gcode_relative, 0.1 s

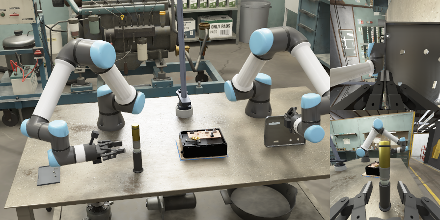R 548 -385 136, -17 99 -1, 99 17 0, 56. L 450 418 164, -98 2 -19, 19 -1 -98, 2. Camera 2127 -376 1045, -90 11 -43, 14 99 -3

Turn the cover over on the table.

T1 G91 G1 X0.0 Y0.1 Z0.0
T2 G91 G1 X5.2 Y-8.1 Z2.8 A0.0 B3.0 C-0.1 S0.3
